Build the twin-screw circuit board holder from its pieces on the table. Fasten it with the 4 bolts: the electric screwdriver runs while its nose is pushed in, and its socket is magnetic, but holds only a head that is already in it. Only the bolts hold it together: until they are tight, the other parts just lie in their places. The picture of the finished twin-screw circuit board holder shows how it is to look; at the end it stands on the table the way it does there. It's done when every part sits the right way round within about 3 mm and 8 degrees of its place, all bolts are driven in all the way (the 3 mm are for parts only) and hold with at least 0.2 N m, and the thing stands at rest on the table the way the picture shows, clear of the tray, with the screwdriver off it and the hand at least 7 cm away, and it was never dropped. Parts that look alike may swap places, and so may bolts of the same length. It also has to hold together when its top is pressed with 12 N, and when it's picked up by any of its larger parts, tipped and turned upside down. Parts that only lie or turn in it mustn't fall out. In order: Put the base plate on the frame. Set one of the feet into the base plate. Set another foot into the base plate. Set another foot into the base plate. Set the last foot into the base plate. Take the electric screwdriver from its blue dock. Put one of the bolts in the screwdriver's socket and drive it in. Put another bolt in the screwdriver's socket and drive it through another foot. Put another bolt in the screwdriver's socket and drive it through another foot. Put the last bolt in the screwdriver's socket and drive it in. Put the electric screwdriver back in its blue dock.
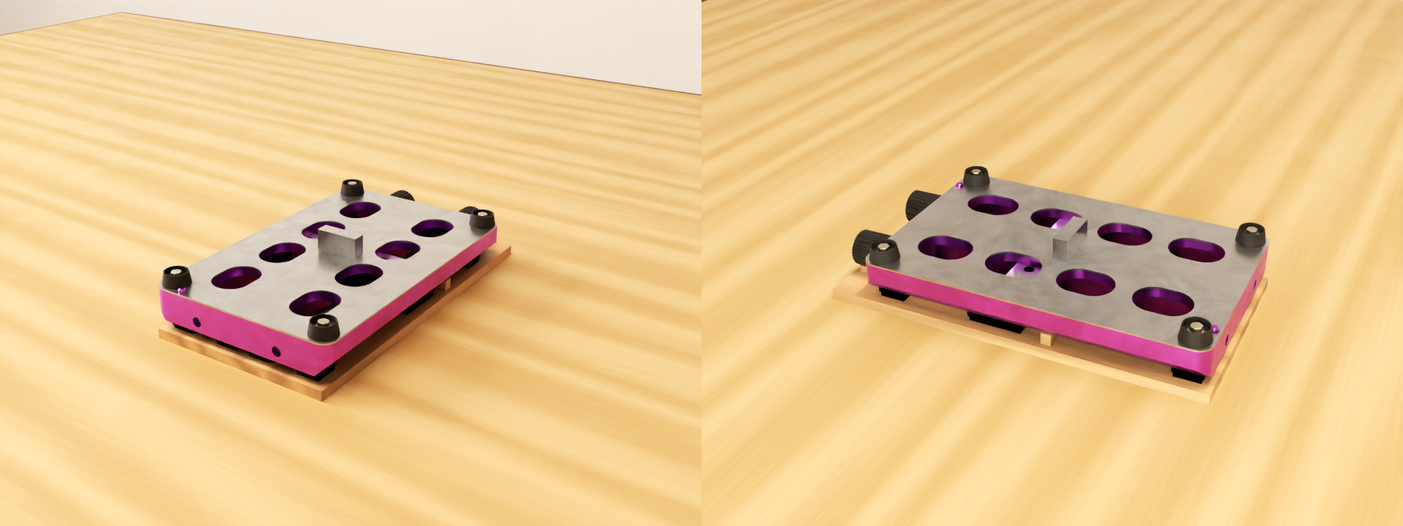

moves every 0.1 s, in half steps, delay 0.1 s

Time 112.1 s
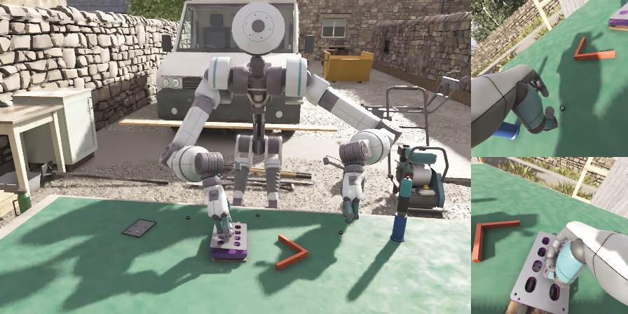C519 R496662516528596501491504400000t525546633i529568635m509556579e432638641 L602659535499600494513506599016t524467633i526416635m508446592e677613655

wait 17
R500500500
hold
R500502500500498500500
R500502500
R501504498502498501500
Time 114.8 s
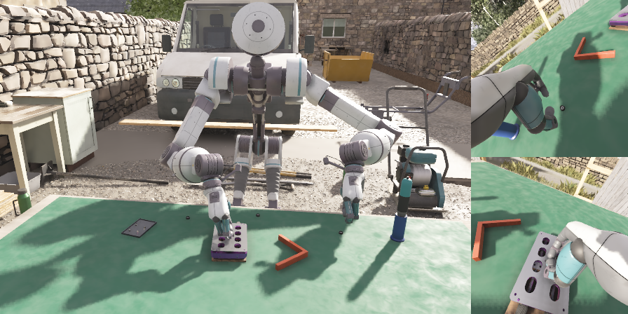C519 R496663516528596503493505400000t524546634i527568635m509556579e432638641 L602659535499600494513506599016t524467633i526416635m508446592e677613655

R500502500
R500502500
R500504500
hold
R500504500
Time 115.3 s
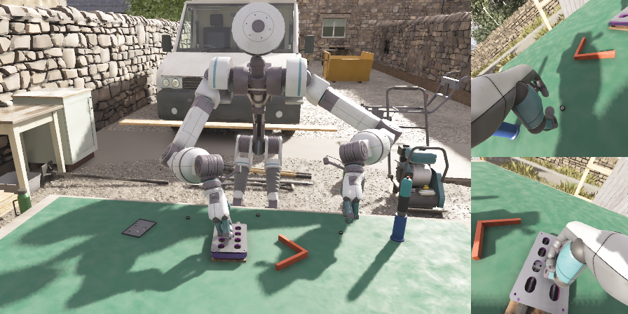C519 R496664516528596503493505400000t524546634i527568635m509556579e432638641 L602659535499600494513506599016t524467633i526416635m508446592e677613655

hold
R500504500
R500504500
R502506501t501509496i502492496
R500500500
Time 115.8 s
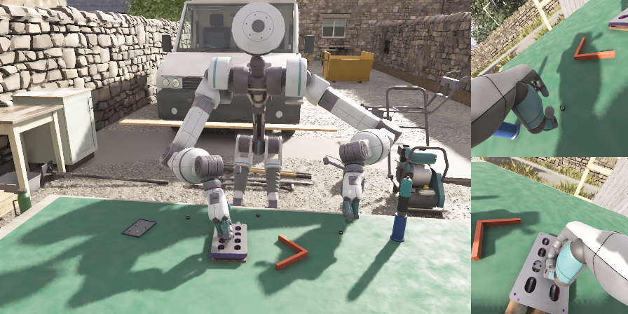C519 R496664516528596502493505400000t525546633i528567634m509556579e432638641 L602659535499600494513506599016t524467633i526416635m508446592e677613655

hold
Rt501508497i500497499
Rt501509496i500496498
hold
Rt502510496i501496498
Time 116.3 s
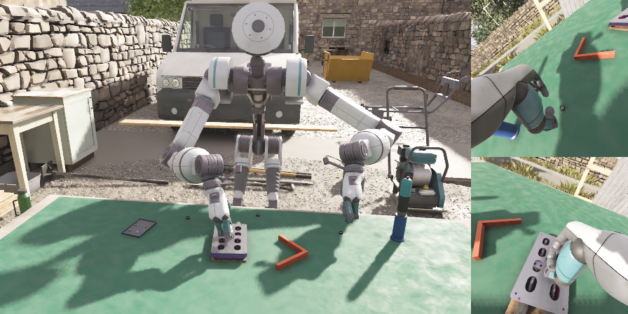C519 R496664516528596502493505400000t524548633i529562633m509556579e432638641 L602659535499600494513506599016t524467633i526416635m508446592e677613655

Rt502510496i501496498
hold
Ri500496498
Rt502509497i500497498
Rt503510496i501495497
Rt503508498i500498499m500500501
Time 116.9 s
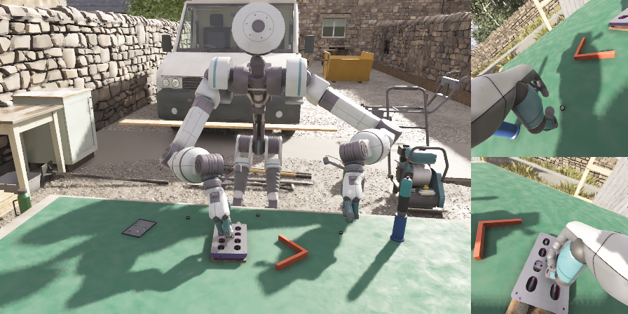C519 R497664516528596502493504400000t521549633i528561634m509556579e432638641 L602659535499600494513506599016t524467633i526416635m508446592e677613655

Rt504506498i500499499
Rt504511496i501495497
Rt503506498i500500499
Rt503511495i501494496
Rt504511495
Rt503507497i500499499m500499500
Rt504506499i500501500m500499501
Rt505510496i501495497
Rt504507498i500499499
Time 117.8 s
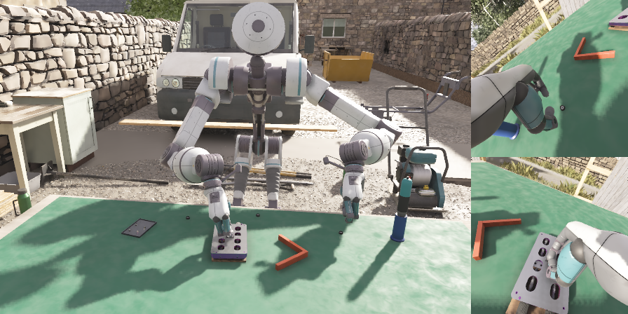C519 R496664516528596502493504400000t521549633i528562634m509555580e432638641 L602659535499600494513506599016t524467633i526416635m508446592e677613655

Rt504511495i501494496m500500499
Rt503505499i500501500m499500500
Rt504511495i501494496m499500499
Rt503506498i500500499
Rt503506498m500500499
Rt504511496i501494497m500500499
Rt504511495
hold
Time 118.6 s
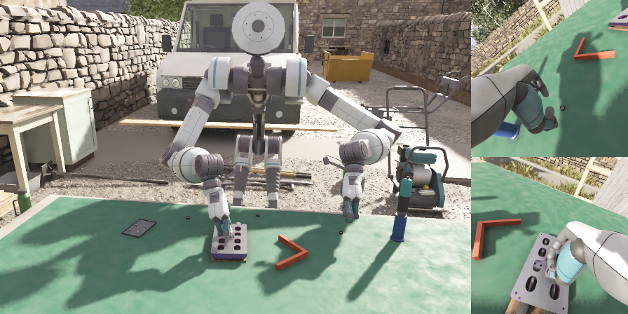C519 R496664516528596502493504400000t522549634i528562634m509555580e432638641 L602659535499600494513506599016t524467633i526416635m508446592e677613655

hold
Rm500500501
hold
Rt505504499i500503500m500500502
Ri500503500
R499504497t505503500i499503501m500499502
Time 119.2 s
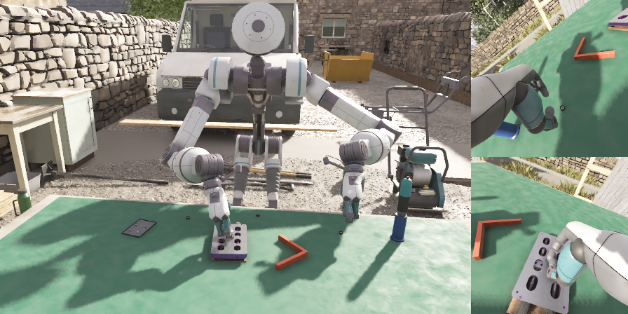C519 R496663516528596502493504400000t520549633i528562634m509556582e432638641 L602659535499600494513506599016t524467633i526416635m508446592e677613655

Rt503499500i499506501m500499505
R500506500t502493500i498511501m499500507
Rt501491501i498512501m499500508
Rt500493500i498511501m500500506
Rt500497500i498509502
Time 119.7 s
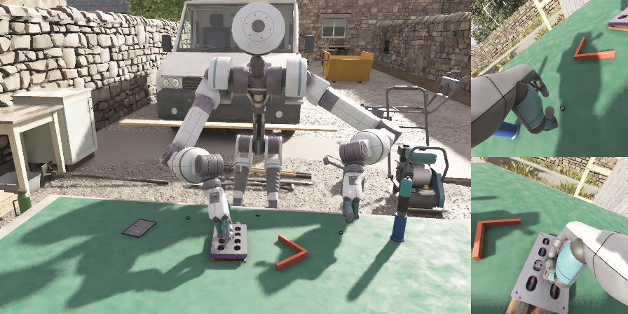C519 R496664516528596502493504400000t524543633i527571634m508555589e432638641 L602659535499600494513506599016t524467633i526416635m508446592e677613655

Ri499503501
Ri500499500
hold
hold
Ri500499500
hold
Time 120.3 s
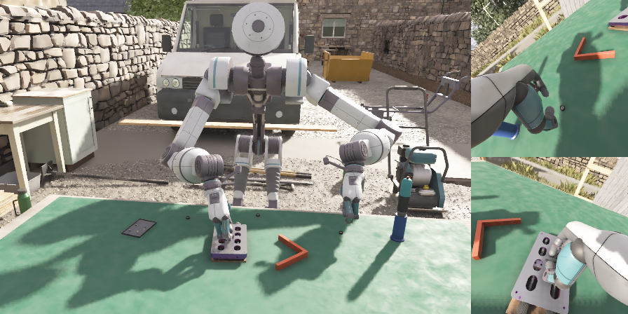C519 R496664516528596503493505400005t524540633i526576635m509555592e432638641 L602659535499600494513506599016t524467633i526416635m508446592e677613655

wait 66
Lt500499500i500501500
L496506500
L492514499t500496499i500503499m500500498
L487526500t501494498i501506498m500501496
L485534499t501494498
L487538501t500502501i500498501m500499503
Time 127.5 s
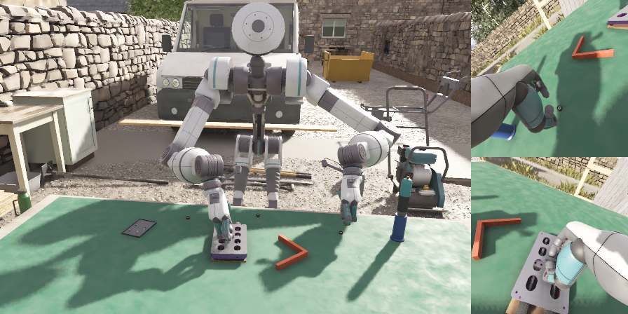C519 R496664516528596502493505400005t524540633i526576635m509555592e432638641 L600663535499600494513506599008t525463632i526421634m509446590e676614655

L489536500i499496502m500499504
L492530499
L496524500
L497518501
L498512499
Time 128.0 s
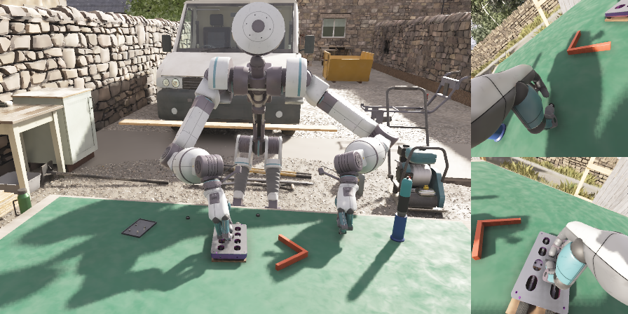C519 R496664516528596503493505400005t524540633i526576635m509555592e432638641 L598670535499600494513506599013t524465633i526418635m509446593e673619655

hold
hold
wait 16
L500502500
L500506500
L500508500
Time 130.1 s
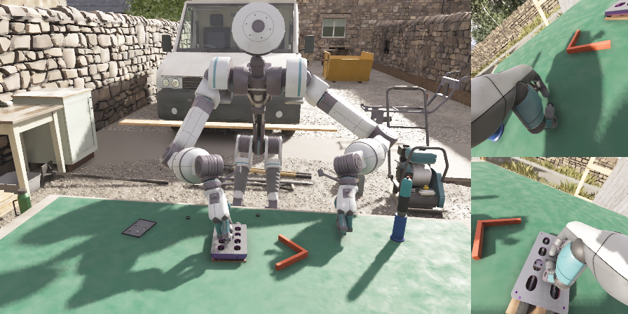C519 R496664516528596502493505400005t524540633i526576635m509555592e432638641 L598672535499600494513506599013t524466633i526418635m509446593e673620655

L500506500
L500504500
L500504500
L500504500
L500506500
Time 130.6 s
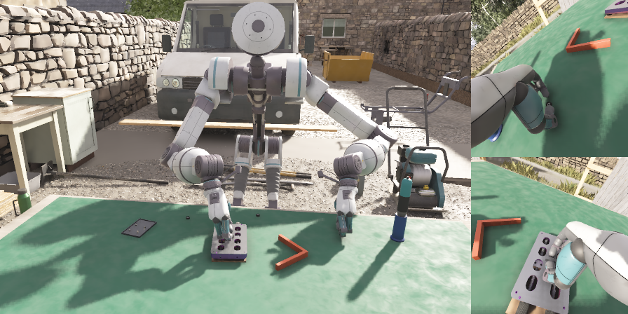C519 R496664516528596502493505400005t524540633i526576635m509555592e432638641 L598673535499600494513506599013t524466633i526418635m509446593e673620655

L500506500
L500506500
L500504500
L499504502
L500500500
hold
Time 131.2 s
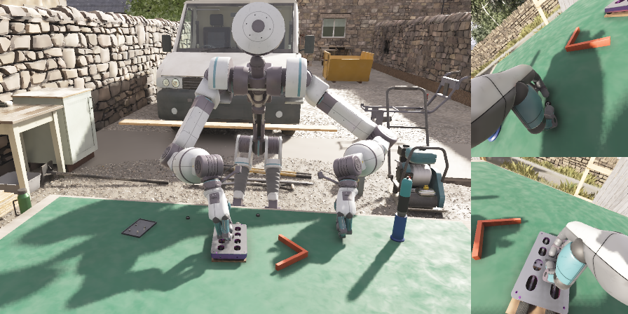C519 R496664516528596502493505400005t524540633i526576635m509555592e432638641 L598674535499600494513506599013t524465633i526418635m509446593e672621655

Lt500501501
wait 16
Li500501500
Lt500496500i501504500
Lt500495500i501505500
Li501505500
Li500505500
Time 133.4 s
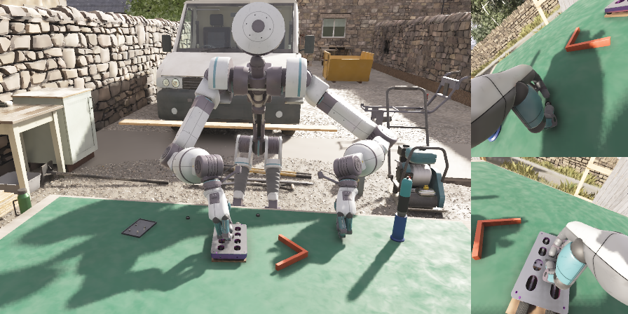C519 R496664516528596502493505400005t524540633i526576635m509555592e432638641 L598674535499600494513506599009t524463633i526422635m509446593e673621655

Li500505500
Lt500499500i500505500
Lt500497500i501505500
Lt500496500i501505500
Lt500499500i500502500
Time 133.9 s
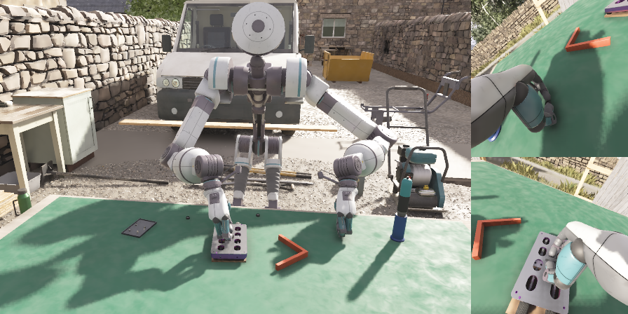C519 R496664516528596502493505400005t524540633i526576635m509555592e432638641 L598674535499600494513506599002t524460633i527429635m509446593e673621655

Li500501499m500500499
Lm500500498
Lt500499499m500500497
L499502502
hold
L500502500m500500499
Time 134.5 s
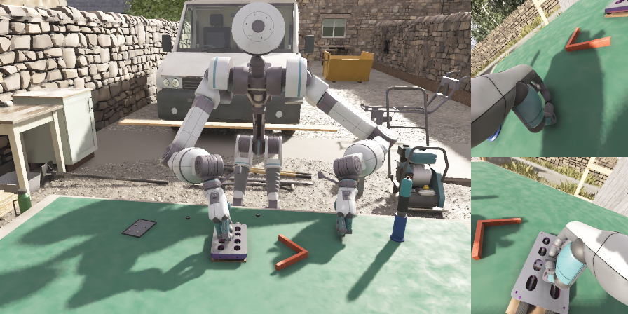C519 R496664516528596502493505400005t524540633i526576635m509555592e432638641 L598674535499600494513506599002t524459633i527429636m509446590e673621655

hold
hold
hold
hold
L500504500
L500502500
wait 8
Le451584529
hold
hold
hold
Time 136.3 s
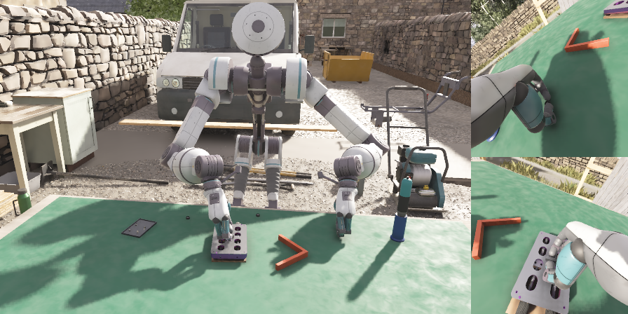C519 R496664516528596503493505400005t524540633i526576635m509555592e432639641 L597674535498600495513505599002t524459633i527429635m509446589e666631659

hold
hold
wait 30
R500498500t500498500i500502500 L498500499
R500492500t500494500i499505500 L493494495
R500484500t500493500i499507500 L484484492
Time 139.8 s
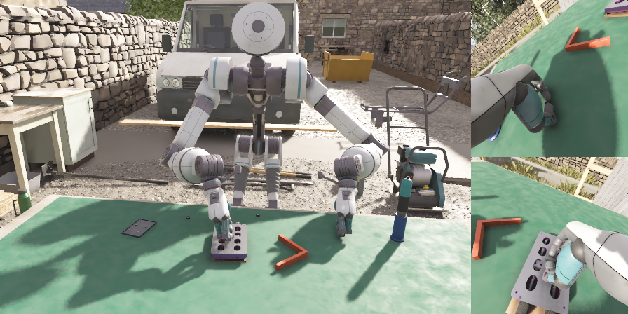C519 R496664516528596503493505400006t524540633i526577636m509555592e432639641 L598674535499600494513506599002t524460633i527429635m509446589e666631659

R497478501 L474474488
R491472507 L465468485
R483468517499498502500 L453464478500502500500
R475468527499494502500 L440458471503502499500
R465474536497488503500 L427458468503504499500
